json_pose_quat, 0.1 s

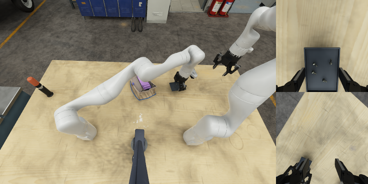R 431 -493 241, 0 0 -100, -80 -60 0, 64. L 434 -284 49, 1 1 -100, -98 -19 -1, 78. Camera -92 3 810, 51 2 -86, 5 -100 0
{"right": {"position": [0.431, -0.493, 0.241], "rotation": [0.001, 0.895, -0.446, -0.001], "gripper": 0.064}, "left": {"position": [0.434, -0.284, 0.049], "rotation": [0.006, -0.772, 0.636, 0.001], "gripper": 0.078}}

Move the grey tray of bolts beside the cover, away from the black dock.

{"left": {"position": [0.435, -0.288, 0.037], "rotation": [0.005, -0.770, 0.638, -0.006], "gripper": 0.065}}
